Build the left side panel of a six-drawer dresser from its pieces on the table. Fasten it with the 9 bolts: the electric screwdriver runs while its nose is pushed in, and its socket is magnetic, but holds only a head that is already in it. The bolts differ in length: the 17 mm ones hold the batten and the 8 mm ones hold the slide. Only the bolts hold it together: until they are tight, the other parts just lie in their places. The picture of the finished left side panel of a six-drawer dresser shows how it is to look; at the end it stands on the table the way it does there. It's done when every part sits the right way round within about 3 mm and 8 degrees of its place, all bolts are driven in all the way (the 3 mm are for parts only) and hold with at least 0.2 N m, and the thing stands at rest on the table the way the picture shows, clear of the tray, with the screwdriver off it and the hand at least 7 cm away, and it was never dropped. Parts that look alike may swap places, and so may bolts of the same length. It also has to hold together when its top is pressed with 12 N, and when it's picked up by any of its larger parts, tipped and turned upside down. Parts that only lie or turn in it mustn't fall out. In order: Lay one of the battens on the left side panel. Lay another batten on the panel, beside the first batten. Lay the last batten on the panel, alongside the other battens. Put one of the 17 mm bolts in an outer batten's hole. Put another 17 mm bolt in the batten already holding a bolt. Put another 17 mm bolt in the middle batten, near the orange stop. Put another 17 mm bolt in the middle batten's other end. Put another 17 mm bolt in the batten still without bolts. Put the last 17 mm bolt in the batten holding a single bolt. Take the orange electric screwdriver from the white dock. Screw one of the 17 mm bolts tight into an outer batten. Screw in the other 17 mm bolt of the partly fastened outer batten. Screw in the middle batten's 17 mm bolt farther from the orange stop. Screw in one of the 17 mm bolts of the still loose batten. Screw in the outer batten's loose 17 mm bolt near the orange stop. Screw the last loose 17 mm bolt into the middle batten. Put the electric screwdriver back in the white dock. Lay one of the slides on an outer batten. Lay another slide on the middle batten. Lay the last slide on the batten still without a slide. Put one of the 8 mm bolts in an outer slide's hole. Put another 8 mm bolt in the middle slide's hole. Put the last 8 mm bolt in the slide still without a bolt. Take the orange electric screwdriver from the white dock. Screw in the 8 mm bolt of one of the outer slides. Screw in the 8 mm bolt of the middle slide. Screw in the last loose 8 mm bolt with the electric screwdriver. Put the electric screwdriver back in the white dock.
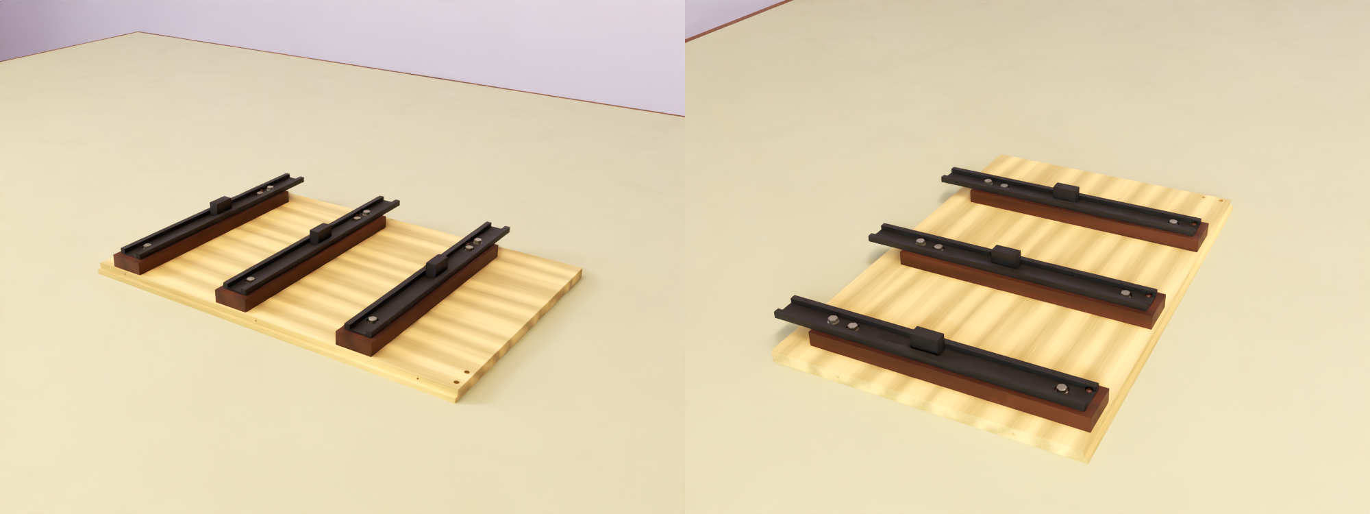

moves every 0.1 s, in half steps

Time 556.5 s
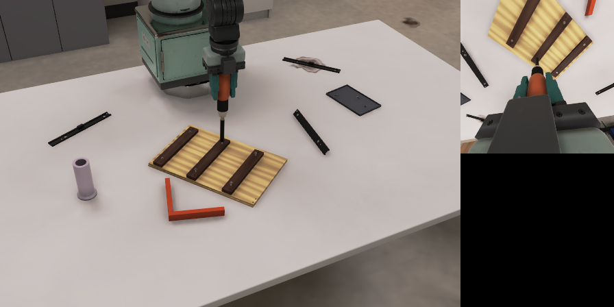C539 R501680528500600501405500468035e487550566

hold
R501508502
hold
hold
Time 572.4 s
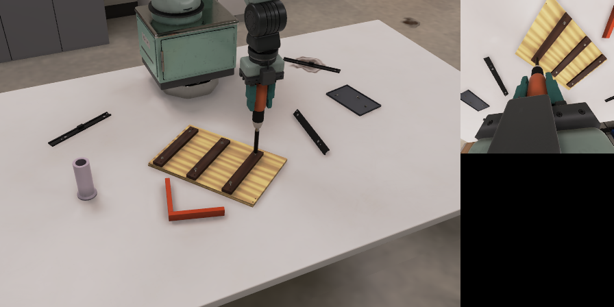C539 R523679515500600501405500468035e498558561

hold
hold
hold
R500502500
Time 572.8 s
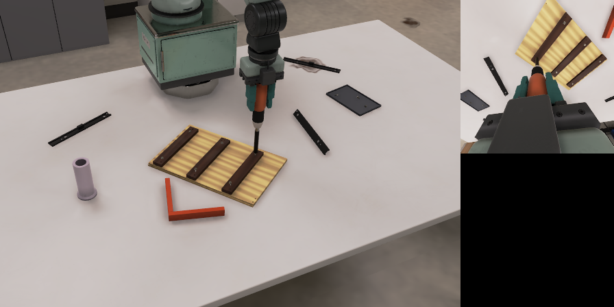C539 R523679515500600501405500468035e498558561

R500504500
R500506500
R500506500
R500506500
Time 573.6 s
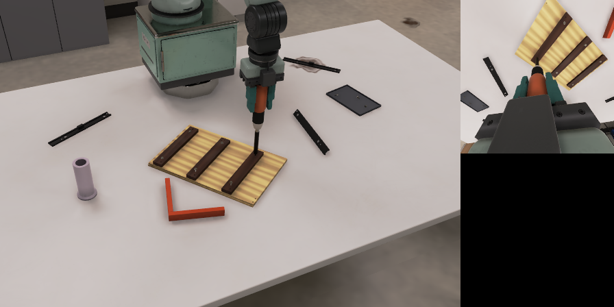C539 R524680515500600501405500468035e499558561

R500506500
R500508500499500498500
hold
hold
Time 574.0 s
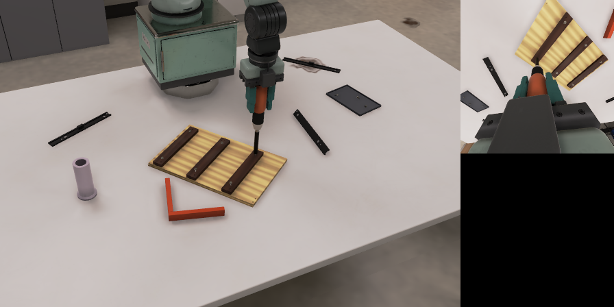C539 R523680515500600501405500468035e499559561

R501506502
R501508502
hold
hold
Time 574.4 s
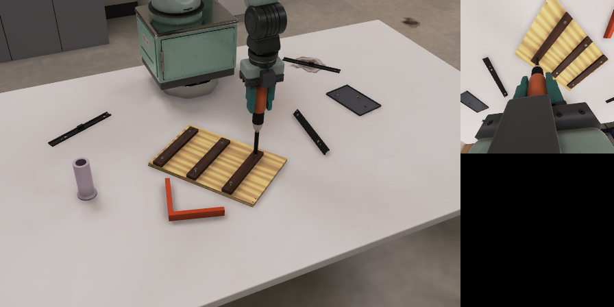C539 R523680515500600501405500468035e499559561

R500508500
hold
hold
hold
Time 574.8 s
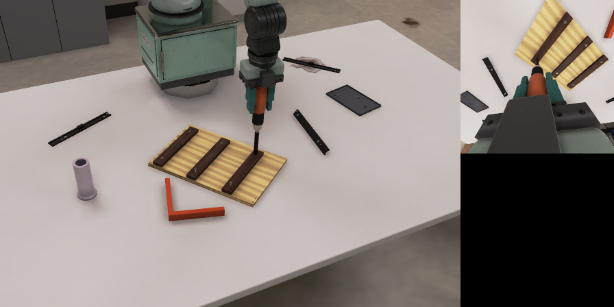C539 R523681515500600501405500468035e499559560

hold
R500508500
hold
hold
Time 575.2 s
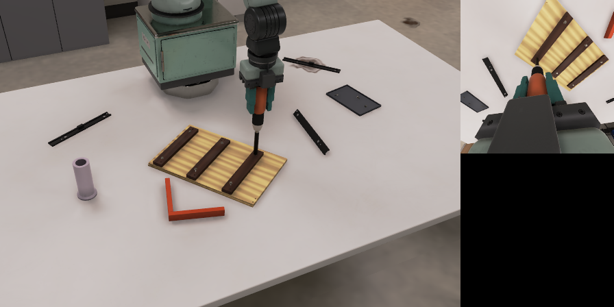C539 R523681515500600501405500468035e499559560

R501508502
hold
hold
R500508500
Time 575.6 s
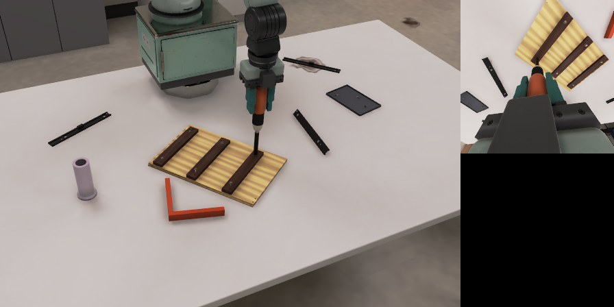C539 R523681515500600501405500468035e499559560

hold
hold
hold
hold
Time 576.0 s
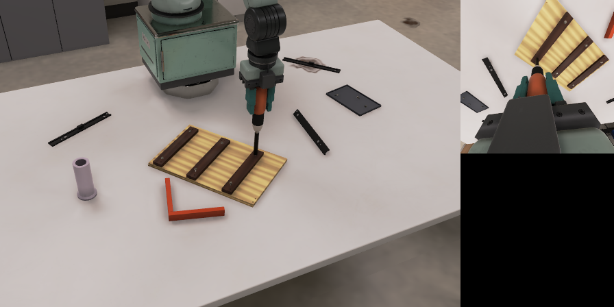C539 R523681515500600501405500468035e499559560

R500508500
hold
hold
R501508502
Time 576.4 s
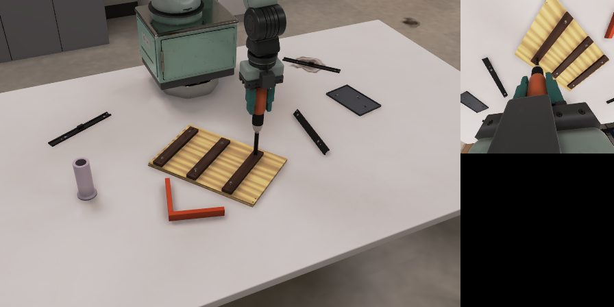C539 R523681515500600501405500468035e499559560

hold
hold
R500508500
hold
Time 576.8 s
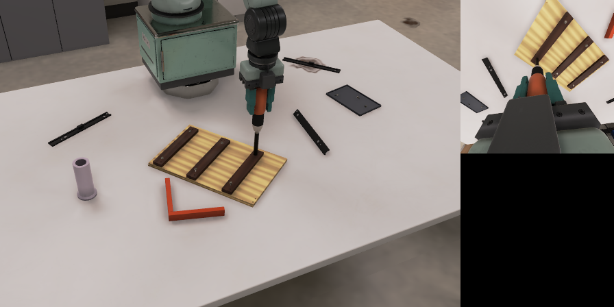C539 R523681515500600501405500468035e499559560

hold
R500508500
hold
hold
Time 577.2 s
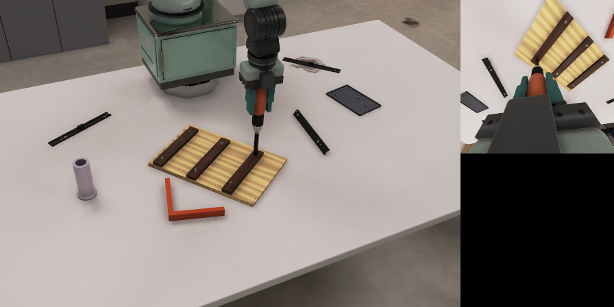C539 R523682515500600501405500468035e499559560

R501508502
hold
hold
R500508500
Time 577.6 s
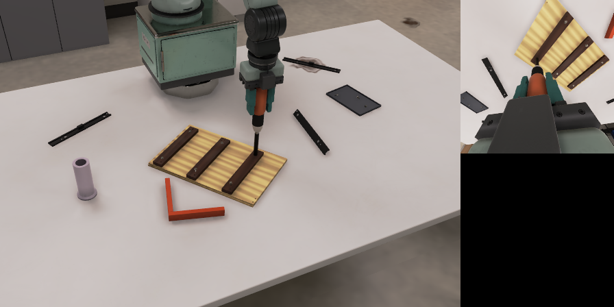C539 R523682515500600501405500468035e499559560

hold
R500508500
hold
hold
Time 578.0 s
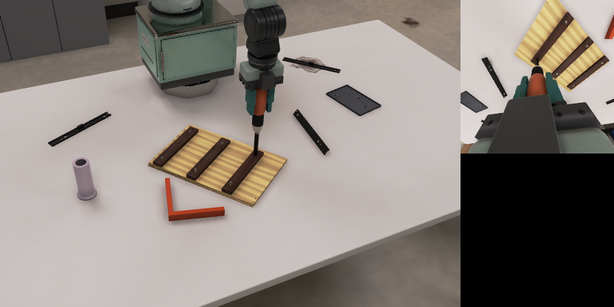C539 R523682515500600501405500468035e499559560

hold
R501510502
hold
R500508500
